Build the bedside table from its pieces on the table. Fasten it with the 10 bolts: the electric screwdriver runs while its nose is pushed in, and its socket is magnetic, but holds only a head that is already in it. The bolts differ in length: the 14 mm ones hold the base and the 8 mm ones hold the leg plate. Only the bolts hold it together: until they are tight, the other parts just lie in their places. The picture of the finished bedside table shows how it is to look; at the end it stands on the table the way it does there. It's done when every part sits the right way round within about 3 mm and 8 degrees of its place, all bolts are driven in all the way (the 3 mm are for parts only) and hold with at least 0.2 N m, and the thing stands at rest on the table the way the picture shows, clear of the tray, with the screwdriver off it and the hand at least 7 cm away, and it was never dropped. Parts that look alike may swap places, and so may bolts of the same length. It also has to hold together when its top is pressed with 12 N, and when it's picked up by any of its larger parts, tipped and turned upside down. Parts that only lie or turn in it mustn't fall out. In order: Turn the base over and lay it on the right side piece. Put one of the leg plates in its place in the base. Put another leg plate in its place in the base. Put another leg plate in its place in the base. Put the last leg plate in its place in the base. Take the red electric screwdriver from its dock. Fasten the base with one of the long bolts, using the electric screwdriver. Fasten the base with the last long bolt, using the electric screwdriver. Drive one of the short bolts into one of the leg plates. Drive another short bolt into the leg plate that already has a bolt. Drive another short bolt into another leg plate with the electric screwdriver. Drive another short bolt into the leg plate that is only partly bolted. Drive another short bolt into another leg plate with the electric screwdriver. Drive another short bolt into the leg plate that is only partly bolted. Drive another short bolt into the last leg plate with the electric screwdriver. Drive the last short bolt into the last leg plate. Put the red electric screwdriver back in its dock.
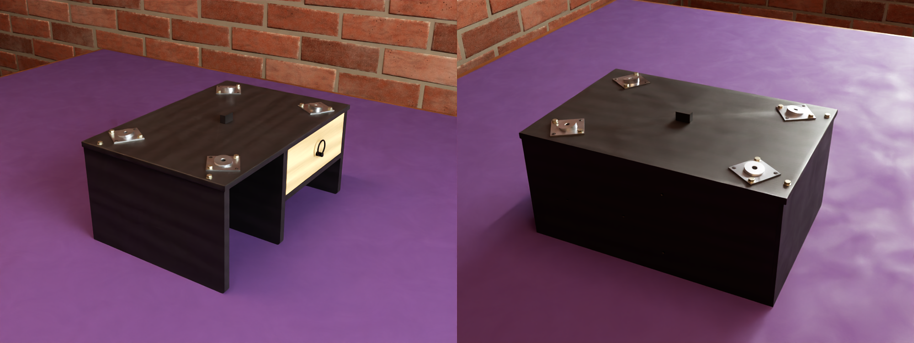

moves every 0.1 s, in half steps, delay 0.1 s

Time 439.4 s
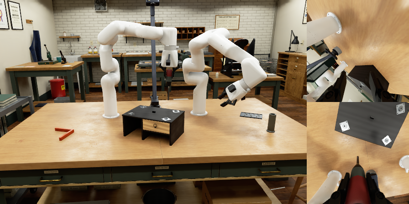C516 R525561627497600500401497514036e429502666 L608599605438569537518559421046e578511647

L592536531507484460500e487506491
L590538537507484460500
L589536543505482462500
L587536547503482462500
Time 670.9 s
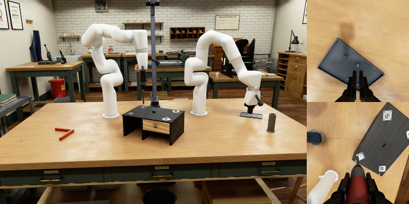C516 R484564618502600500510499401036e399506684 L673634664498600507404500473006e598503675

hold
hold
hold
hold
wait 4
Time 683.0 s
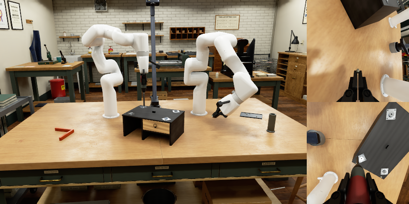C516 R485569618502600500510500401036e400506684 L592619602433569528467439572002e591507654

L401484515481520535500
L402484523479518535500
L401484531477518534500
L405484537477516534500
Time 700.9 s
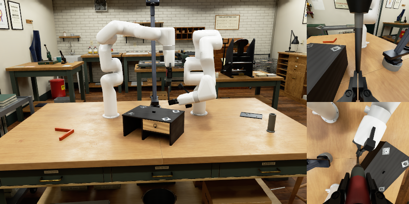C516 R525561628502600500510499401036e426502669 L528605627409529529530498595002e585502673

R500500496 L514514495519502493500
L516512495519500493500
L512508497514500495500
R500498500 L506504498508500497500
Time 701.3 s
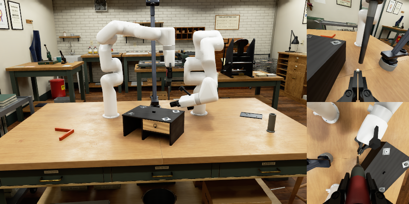C516 R525561627502600501510500401036e427502669 L531608626410529532529486595002e585503667

L502502500
hold
hold
L500500500
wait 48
L498498502
L492494503
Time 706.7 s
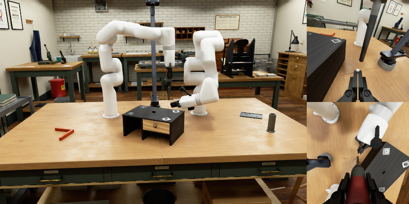C516 R525561627502600500510500401036e426502669 L532608625410529533529483594002e585503666

L488492505500502498500
L486490505
L490490505500500498500
L494490504
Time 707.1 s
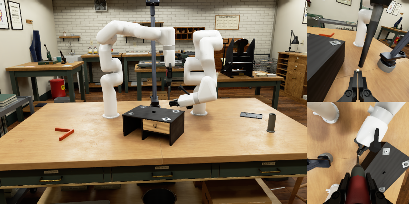C516 R525561627502600500510500401036e426502669 L529606626411530534530483594002e584503668

L500492502
L500494500
L502496498
hold
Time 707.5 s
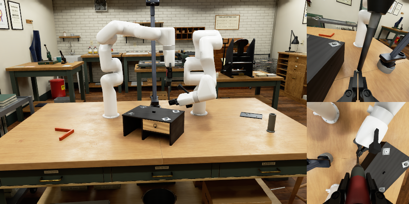C516 R525561627502600500510500401036e426502669 L529605627411530534530482594002e584502671

hold
L500498500
hold
hold
hold
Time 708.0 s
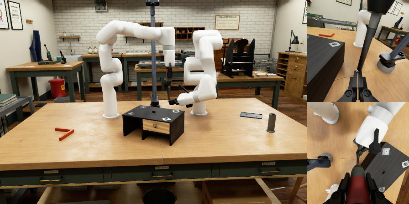C516 R525561627502600500510500401036e426502669 L529604627411531534530483594002e584502672

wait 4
L500496502
L502496504
L502496504
R500502500500518500500 L500498504496500502500
R500498500500554500500 L500500500490500505500
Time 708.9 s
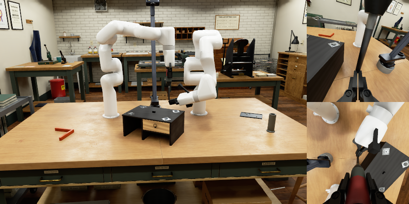C516 R525561627502600500508500400036e426502669 L529604628411531534530483594002e585502673

R498498498500584500500 L498500498486500505500
R498498500498596500500 L500500498486500505500
R500496500498602502500 L498498498486500505500
R500498500500606502500 L498500498488500505500
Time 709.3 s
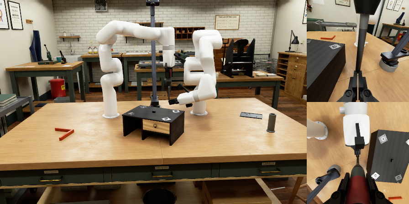C516 R525561627502600499457500410036e426502669 L529604627410531531530493595002e585502674

R500498498500608500500 L498500498490500503500
R500498500500610500500
R500496500500608500500 L500498500
R500498500500608498500
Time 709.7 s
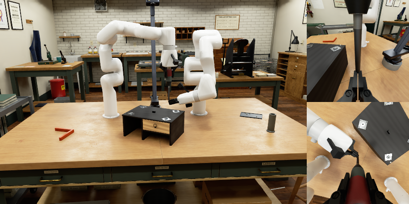C516 R525561628500600498404499471036e427502669 L528604627409531529530500595002e585502675

R500498502500578500500
R500498500500516500500 L500498500
R500498498500480498500
hold
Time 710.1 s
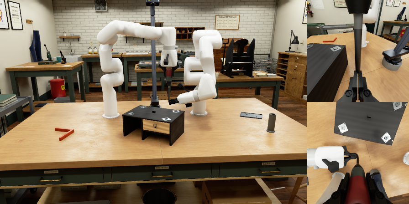C516 R525561628499600498402500521036e427502669 L528604627409531529530500595002e585502675

R500500500500496500500
hold
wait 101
L500500500500500500514
L500500500500500500504
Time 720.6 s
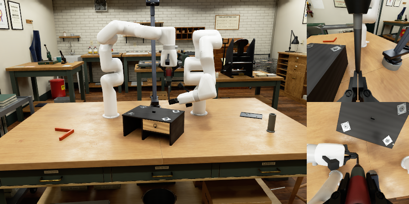C516 R525561627500600498401500514036e427502669 L528604627409531529530500595002e585502676

R500498500
R498492500 L508500497
R492486497 L519500491
R475484488 L537500485504498496500
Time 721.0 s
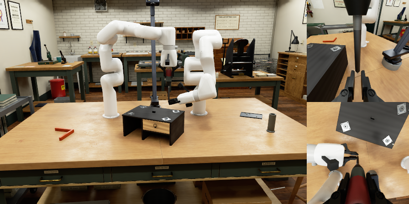C516 R525560627499600498401500514036e427502670 L530604626409531528530500595010e585502675

R453488478e469498512 L552502478511496493500
R432494471 L565508465521488486500
R418502468 L573514457534482478500
R411504461 L584514450542478473500
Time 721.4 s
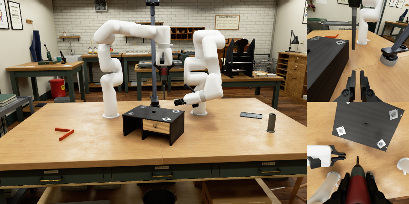C516 R515559623500600498401500514036e421502672 L540605622410534527525490596010e586502672

R409504457 L588514450548474470500
R413504457 L592514455549472468500
R419506462 L593514463548470470500
R428510471 L598514471548466470500
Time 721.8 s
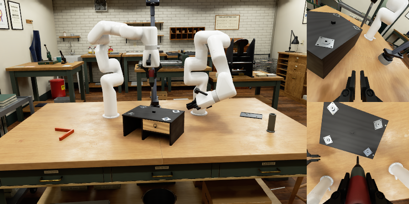C516 R496560614500600498401500514036e411503679 L559607611414545524501455589010e589503666

R447512484 L598516481546466471500
R467512491 L603516486544464469500
R482508495 L603516492544462471500
R496504500 L600514497542462473500e507506482
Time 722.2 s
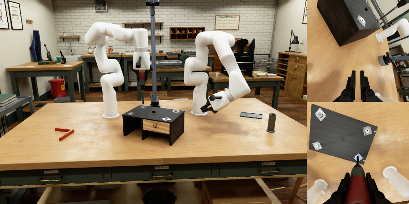C516 R483563610500600498401500514036e406504684 L584611606420557518462429559010e592505662

L600516503542460473500
L602514510540458473500
L601516522540458475503
L596516529538456477503
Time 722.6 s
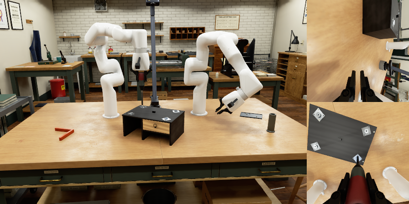C516 R483564610500600498401500514036e406504684 L603614607426566514438425524010e594506659

L594516537536454477503
L591516543534454476496
L587516547532454478500
L584514554532452478500
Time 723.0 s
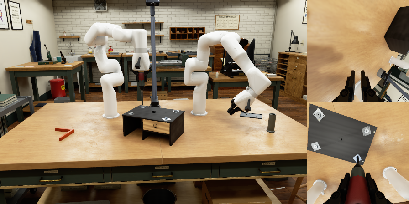C516 R483564610500600498401500514036e406504684 L624618614435575510425437479012e597506659

L582514560532450478500
L575516566530450480500
L571518571527450482500
L566518577525448482500
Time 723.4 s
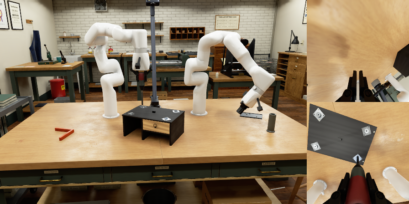C516 R483564610500600498401500514036e406504684 L643621627444583505433458439005e599506660

L562518581523446482500
L556516584521448484500
L554514588521446484500e505498508
L546512588519446485500
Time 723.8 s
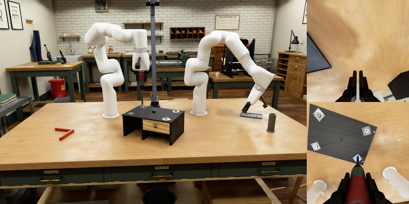C516 R483564610500600498401500514036e406504684 L657625645453588500460479411005e601506663

L539514591519446485500
L531514593517446487500
L522516580513452489500
L515520565511464491500
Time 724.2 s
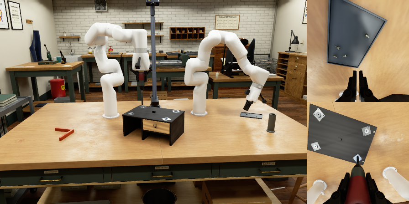C516 R483564610500600498401500514036e406504684 L666628665464593495499495400005e603506665

L507522541507478492500
L501520518504490496500
L496516506
L496510498
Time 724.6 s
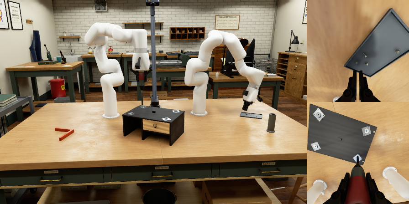C516 R483564610500600498401500514036e406504684 L668632676469595494519500402005e605507664

hold
hold
hold
hold
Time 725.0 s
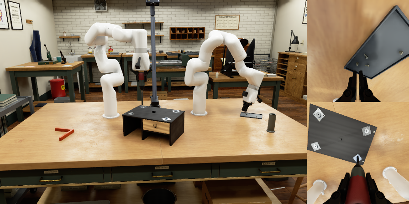C516 R483564610500600498401500514036e406504684 L667634676469595494519500402005e605507663

hold
hold
hold
hold
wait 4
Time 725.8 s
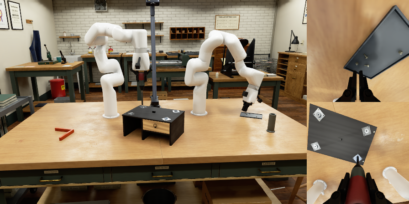C516 R483564610500600498401500514036e406504684 L667634675469595494519500402005e605507663

hold
hold
hold
hold
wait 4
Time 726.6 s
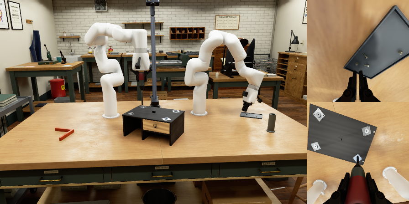C516 R483564610500600498401500514036e406504684 L667634675469595494519500402005e605507663

hold
hold
hold
hold
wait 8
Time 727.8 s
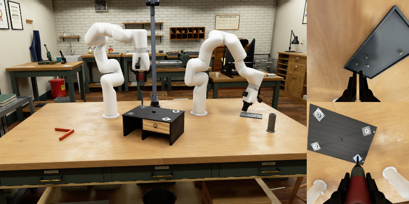C516 R483564610500600498401500514036e406504684 L667634675469595494519500402005e605507663

hold
hold
hold
hold
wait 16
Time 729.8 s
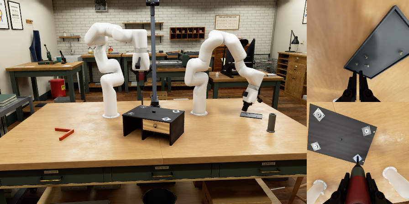C516 R483564610500600498401500514036e406504684 L667634675469595494519500402005e605507663

hold
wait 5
L500502500
R498502498 L498508500
R498506494 L496514500500502500500
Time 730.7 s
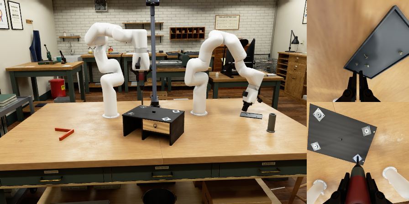C516 R483564610500600498401500514036e406504684 L667634675469595494519500402005e605507663

R498508494 L496516502
R500506496 L500514502
R500506498 L500512502
L500508500
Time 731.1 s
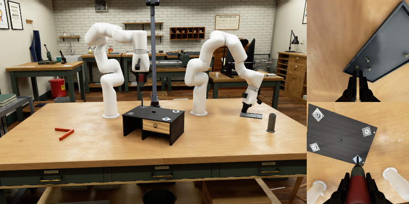C516 R483565609500600498401500514036e406504683 L666637676469595495518500402005e607509661

R500500502 L502506500500500498500
L502506500
L506504502500500494500
R496498498 L508504503501500488500
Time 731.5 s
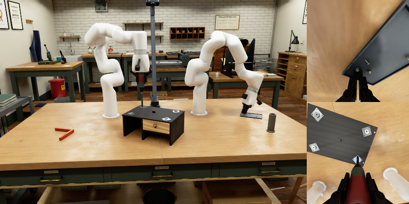C516 R483566609500600498401500514036e406504683 L667638676470595494518500402004e608509660

R498498496 L510504503503500484500
R500498496 L508504503503500484500
R504500498 L506504502
R504500502 L506504502500500496500
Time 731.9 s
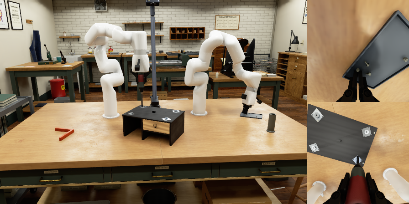C516 R482566608500600498401500514036e406504683 L668638676479598496518500402003e605507663

R502500506
R498500506 L502502500500500498495
R496500502 L502504500
R494498498 L502504500
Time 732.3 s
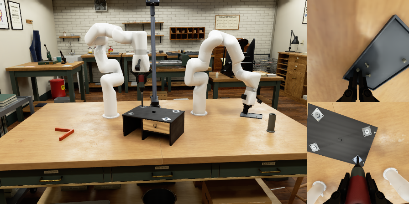C516 R483566609500600498401500514036e406504684 L669638676481598496518499402003e604507664

R496498496
R502500494 L502504500
R504500498
R502502502
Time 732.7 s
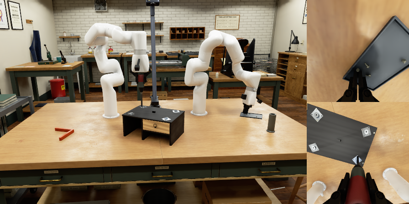C516 R482566608500600498401500514036e406504683 L669638676481598496518499402002e604507663

hold
R500502502
hold
hold
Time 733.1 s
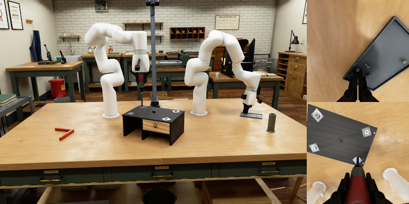C516 R482566608500600498401500514036e406504684 L669638676481598496518499402002e604507663

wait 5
R500500500
R500498500
R500496500
R500494500
hold
R502496498
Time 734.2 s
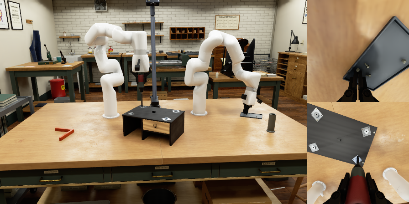C516 R482566609499600498401500514036e406504684 L669638676481598496518499402002e604507663

R502500500
R502500502
R500500504
R498498502
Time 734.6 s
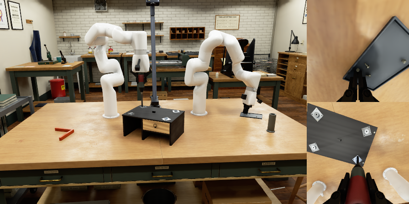C516 R482566609500600498401500514036e406504684 L669638676481598496518499402002e604507663

R496498498
R498498494
R502498494
R506498498
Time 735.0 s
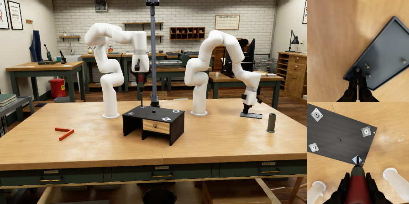C516 R482566608500600498401500514036e406504684 L669638676481598496518499402002e604507663

R504498502
R502498506
R498500506
R496500502
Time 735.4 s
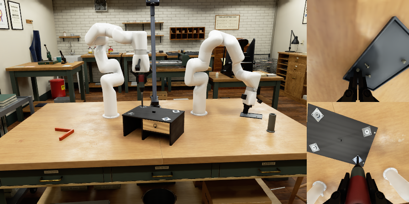C516 R483566609500600498401500514036e406504683 L669638676481598496518499402002e604507663

R494500498
R498500494
R504500494
R508500499
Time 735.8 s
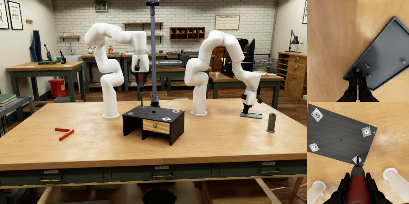C516 R482566608500600498401500514036e406504684 L669638676481598496518499402002e604507663

R506500504
R501500508
R498500506
R494500502
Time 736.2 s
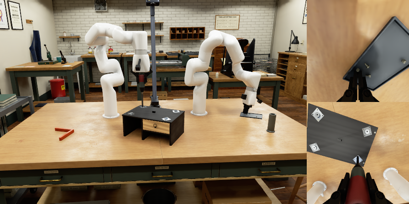C516 R483566609500600498401500514036e406504684 L669638676481598496518499402002e604507663

R492500497
R496502496
R504502496
hold
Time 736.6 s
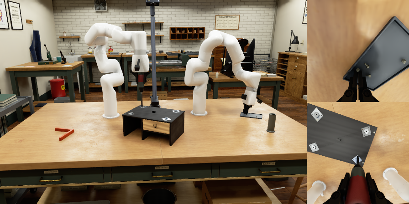C516 R482566609500600498401500514036e406504683 L669638676481598496518499402002e604507663

R502502500
hold
hold
hold
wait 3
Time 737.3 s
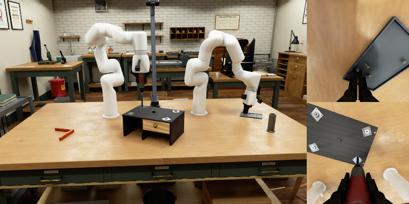C516 R483567609499600498401500514036e406504683 L669638676481598496518499402002e604507663

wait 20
L500502500
L500500500
L500498500500500500514
L500498500500500500504
hold
hold
hold
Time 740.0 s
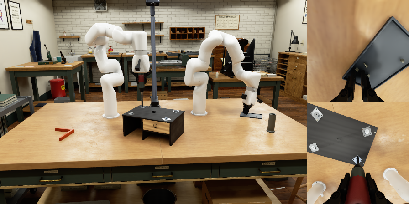C516 R483567609499600498401500514036e406504683 L669638676481598496518499402011e604507664

hold
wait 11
L500500500500500500503
L500500500500500500503
L500500500500500500503
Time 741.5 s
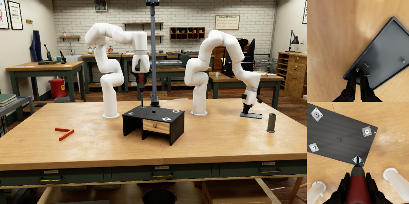C516 R483567609499600498401500514036e406504683 L669638676481598496518499402010e604507664

L500500500500500500503
L500500502502500500495
hold
hold
